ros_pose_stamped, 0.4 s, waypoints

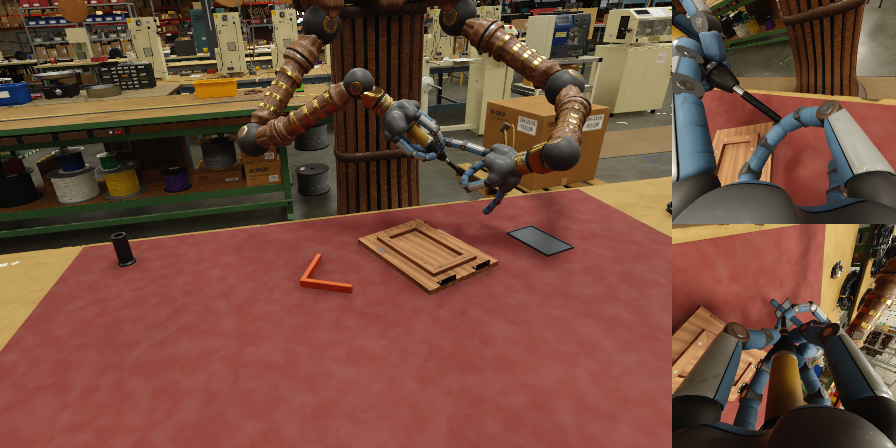R 513 2 243, 21 72 -66, 80 27 54, 24, tips 0 -21 177, 23 0 177, 1 22 177, -20 2 178. L 535 88 156, -77 -47 -43, -62 71 35, 0, tips 0 8 162, 131 0 169, 0 -7 162, -131 0 169. Base. Camera 1594 -454 589, -89 13 -44, 17 98 -5
right_pose: {position: {x: 0.5127, y: 0.0016, z: 0.2429}, orientation: {x: -0.454, y: -0.791, z: -0.398, w: 0.097}}
right_gripper: {position: 0.0237}
right_thumb: {thumb_x: 0.0000, thumb_y: -0.0212, thumb_z: 0.1773}
right_index: {index_x: 0.0226, index_y: 0.0003, index_z: 0.1774}
right_middle: {middle_x: 0.0006, middle_y: 0.0222, middle_z: 0.1773}
right_ring: {ring_x: -0.0205, ring_y: 0.0019, ring_z: 0.1777}
left_pose: {position: {x: 0.5350, y: 0.0879, z: 0.1558}, orientation: {x: 0.382, y: -0.754, z: 0.039, w: 0.532}}
left_gripper: {position: 0.0000}
left_thumb: {thumb_x: 0.0000, thumb_y: 0.0075, thumb_z: 0.1620}
left_index: {index_x: 0.1308, index_y: 0.0000, index_z: 0.1691}
left_middle: {middle_x: 0.0001, middle_y: -0.0075, middle_z: 0.1623}
left_ring: {ring_x: -0.1306, ring_y: 0.0002, ring_z: 0.1689}
base: {forward: 0.0000, left: 0.0000, turn_left: 0.000}

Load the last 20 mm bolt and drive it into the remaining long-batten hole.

right_pose: {position: {x: 0.5125, y: 0.0019, z: 0.2438}, orientation: {x: -0.454, y: -0.791, z: -0.398, w: 0.098}}
right_gripper: {position: 0.0089}
right_thumb: {thumb_x: -0.0010, thumb_y: 0.0049, thumb_z: 0.1603}
right_index: {index_x: -0.0122, index_y: 0.0001, index_z: 0.1544}
right_middle: {middle_x: 0.0009, middle_y: -0.0138, middle_z: 0.1514}
right_ring: {ring_x: 0.0136, ring_y: 0.0019, ring_z: 0.1547}
left_pose: {position: {x: 0.5332, y: 0.0857, z: 0.1579}, orientation: {x: 0.373, y: -0.753, z: 0.023, w: 0.541}}
left_thumb: {thumb_x: 0.0000, thumb_y: 0.0064, thumb_z: 0.1617}
left_index: {index_x: 0.1305, index_y: 0.0000, index_z: 0.1693}
left_middle: {middle_x: 0.0001, middle_y: -0.0049, middle_z: 0.1603}
left_ring: {ring_x: -0.1315, ring_y: 0.0002, ring_z: 0.1685}
base: {forward: 0.0001, left: 0.0000, turn_left: 0.000}
